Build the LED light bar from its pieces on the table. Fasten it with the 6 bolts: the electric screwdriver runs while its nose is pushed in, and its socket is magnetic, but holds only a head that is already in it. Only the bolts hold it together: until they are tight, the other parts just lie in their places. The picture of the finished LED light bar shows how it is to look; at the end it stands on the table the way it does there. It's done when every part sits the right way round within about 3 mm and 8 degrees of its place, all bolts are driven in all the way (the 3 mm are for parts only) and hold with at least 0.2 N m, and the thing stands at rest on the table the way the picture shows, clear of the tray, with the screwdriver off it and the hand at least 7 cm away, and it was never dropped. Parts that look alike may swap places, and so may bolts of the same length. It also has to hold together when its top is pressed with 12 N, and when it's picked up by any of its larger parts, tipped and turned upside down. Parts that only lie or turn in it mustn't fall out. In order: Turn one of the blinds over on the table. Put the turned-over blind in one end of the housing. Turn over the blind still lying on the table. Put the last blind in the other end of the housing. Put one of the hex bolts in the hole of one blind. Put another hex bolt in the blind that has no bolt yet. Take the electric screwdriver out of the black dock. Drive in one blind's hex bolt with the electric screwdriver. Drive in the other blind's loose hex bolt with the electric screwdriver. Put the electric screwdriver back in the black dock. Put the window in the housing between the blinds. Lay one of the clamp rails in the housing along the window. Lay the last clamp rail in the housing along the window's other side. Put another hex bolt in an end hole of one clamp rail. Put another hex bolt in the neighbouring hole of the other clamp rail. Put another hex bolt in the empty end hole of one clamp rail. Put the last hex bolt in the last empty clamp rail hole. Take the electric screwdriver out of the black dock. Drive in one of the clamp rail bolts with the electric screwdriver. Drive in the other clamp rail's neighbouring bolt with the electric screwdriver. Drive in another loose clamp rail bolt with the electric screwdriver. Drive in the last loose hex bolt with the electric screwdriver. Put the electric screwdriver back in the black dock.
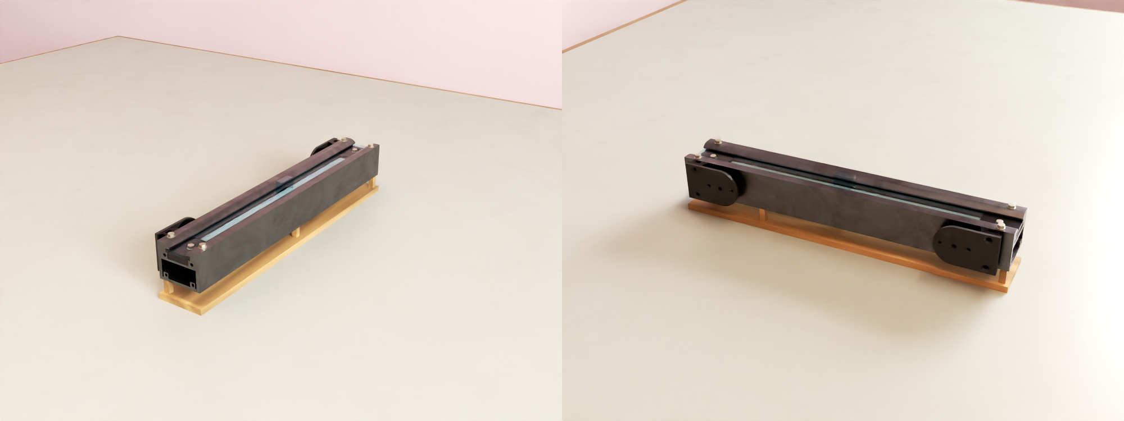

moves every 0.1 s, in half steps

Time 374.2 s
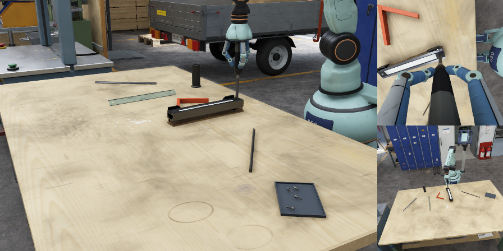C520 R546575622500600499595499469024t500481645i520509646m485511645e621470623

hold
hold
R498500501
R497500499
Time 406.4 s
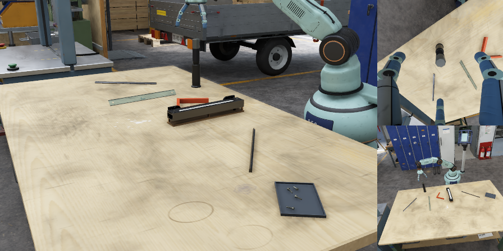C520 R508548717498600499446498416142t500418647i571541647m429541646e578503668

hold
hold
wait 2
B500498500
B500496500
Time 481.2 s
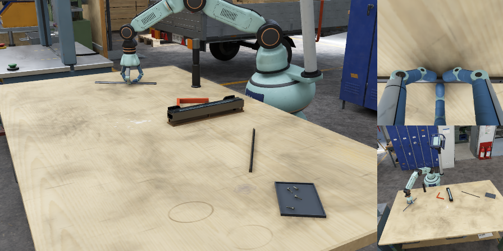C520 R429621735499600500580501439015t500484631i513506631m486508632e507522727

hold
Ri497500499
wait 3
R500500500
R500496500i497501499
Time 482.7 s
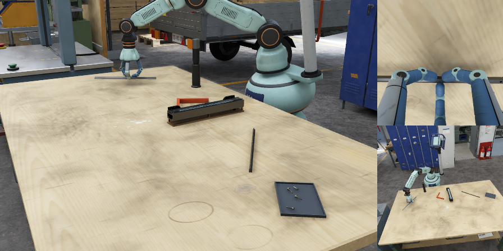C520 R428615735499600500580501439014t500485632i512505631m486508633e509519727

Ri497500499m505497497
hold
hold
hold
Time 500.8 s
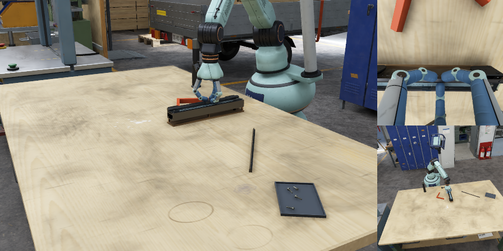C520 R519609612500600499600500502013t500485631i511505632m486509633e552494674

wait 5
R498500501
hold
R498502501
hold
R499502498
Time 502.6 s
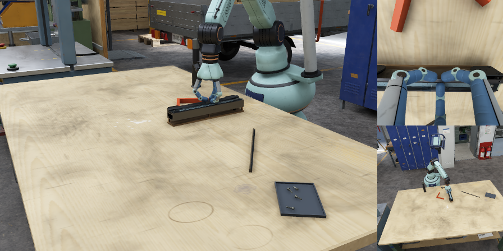C520 R519609612500600499600500502013t500485631i511505631m486509633e552495674

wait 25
Ri497500498
R500500500
Ri499501498m504497497
Rt500496500i503503500m500500498
Rt500493501i508506501m496502499
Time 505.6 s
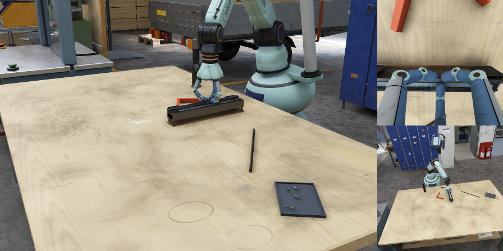C520 R519609612500600499600500502013t500485631i511505631m486509633e552495674

Rt500492501i508506502m494503500
Rm494503501
Ri503502501
Rm499500500
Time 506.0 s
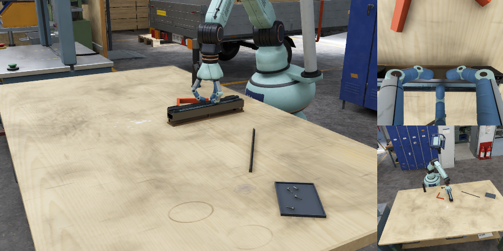C520 R519609612500600499600500502030t500477632i519511633m480512633e552495674

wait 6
R500498500
R500496500
R502492499
R502484499
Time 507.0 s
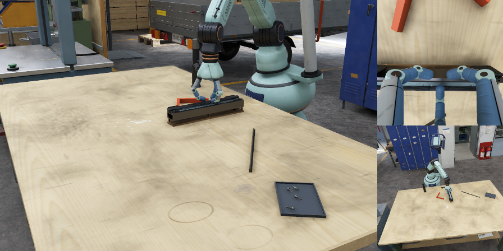C520 R519608612500600499600500502030t500477632i520511633m480511633e552494674

R502478499
R500478500
R500482500
R500486500
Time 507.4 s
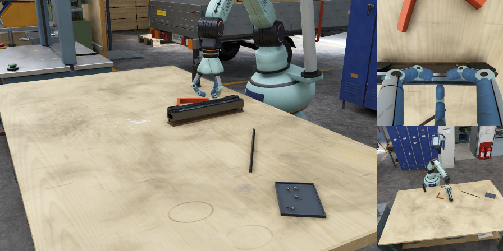C520 R520603612500600499600500502030t500477632i520511633m480511633e553492676

R500490500
hold
hold
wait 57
R500492500
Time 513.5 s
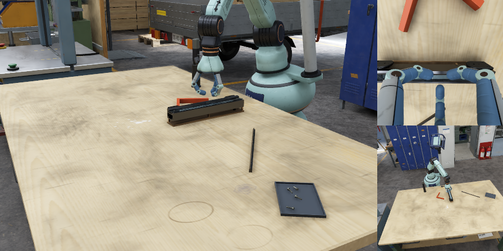C520 R520602612500600499600500503030t500477632i520511633m480511633e553492676

R500484500
R499478498
R497476499
R498484501
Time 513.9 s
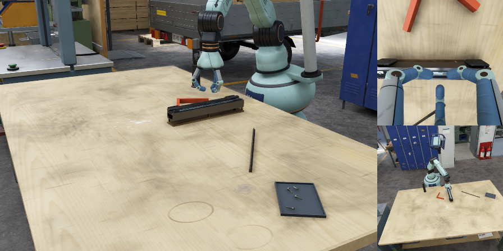C520 R519598612500600499600500503030t500477632i520511633m480511633e554490677

hold
hold
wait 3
B500502500
B500504500
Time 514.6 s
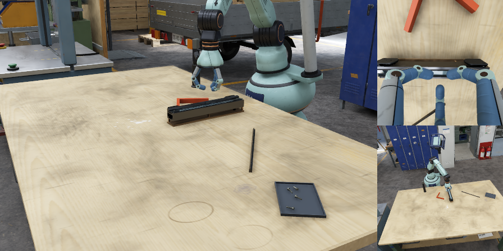C520 R519597612500600499600500503030t500477632i520511633m480511633e555490677

B500506500
B500507500
B500509500
B500512500
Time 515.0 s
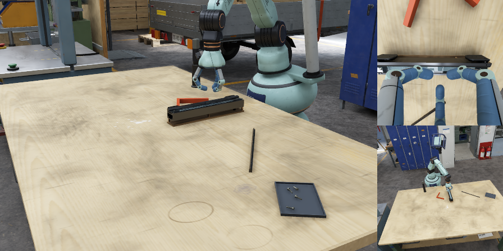C520 R521597608500600499600500503030t500477632i520511633m480511633e556490675

B500514500
B500515500
B500517500
B500519500
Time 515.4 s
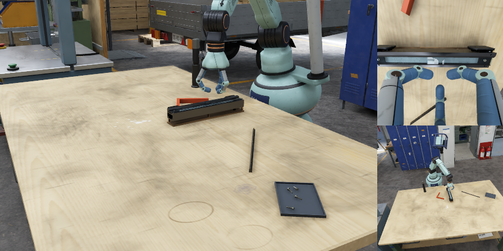C520 R524597602500600499600500503030t500477632i520511633m480511633e559490669

B499521500
B499523500
B500524500
B500525500
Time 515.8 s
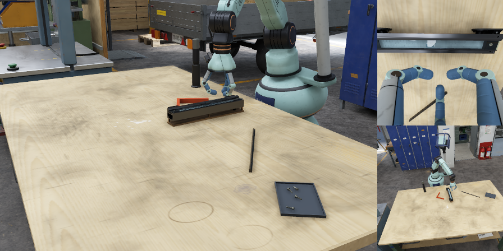C520 R529597593500600499600500503030t500477632i520511633m480511633e564490660

B500527501
B500529501
B500530500
B499532500
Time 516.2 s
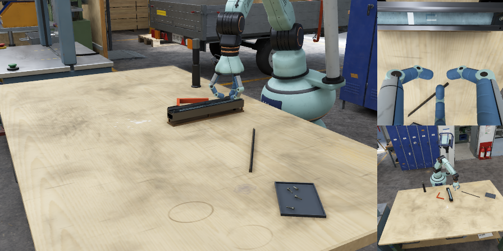C520 R534597583500600499600500503030t500477632i520511633m480511633e569490649

B499533500
B500534500
B500534500
B500536500
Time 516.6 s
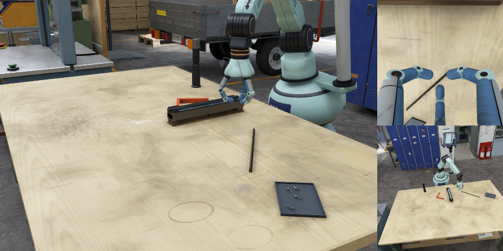C520 R542597568500600499600500503030t500477632i520511633m480511633e576490636

B500537500
B499537500
B499539500
B500540500
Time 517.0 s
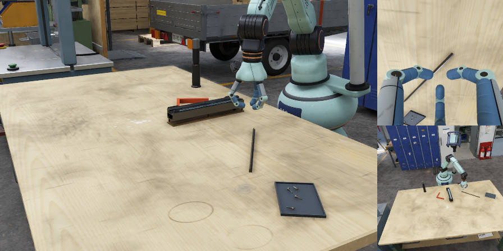C520 R550597554500600499600500503030t500477632i520511633m480511633e584490621

B500539501
B500539501
B499540500
B499541500
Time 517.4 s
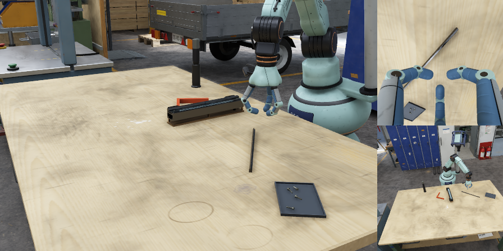C520 R558597538500600499600500503030t500477632i520511633m480511633e592490606

B500541500
B500540500
B500540500
B499540500
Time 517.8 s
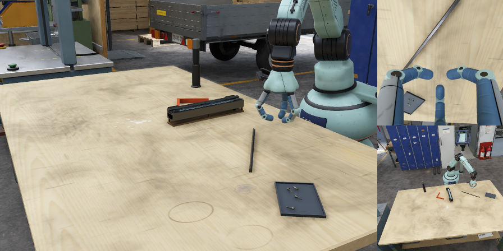C520 R566597522500600499600500503030t500477632i520511633m480511633e600490590

B499540500
B500540500
B500539500
B500539501
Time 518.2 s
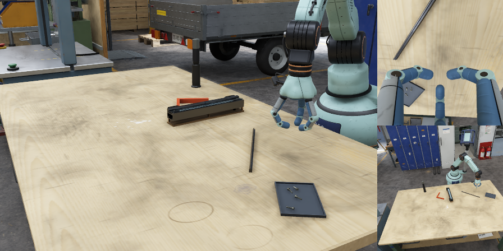C520 R574597507500600499600500503030t500477632i520511633m480511633e608490574

B500538501
B499537500
B499536500
B500536500
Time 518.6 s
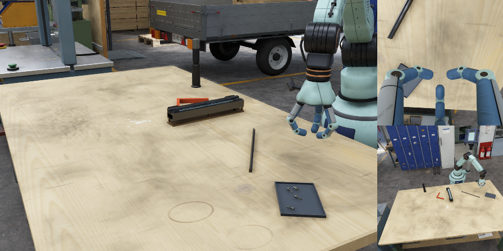C520 R582597492500600499600500503030t500477632i520511633m480511633e615490560

B500535500
B500533500
B500532500
B500531500
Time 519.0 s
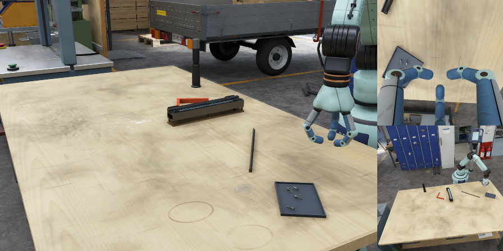C520 R588597479500600499600500503030t500477632i520511633m480511633e622490547

B499529500
B499528500
B500526500
B500525500
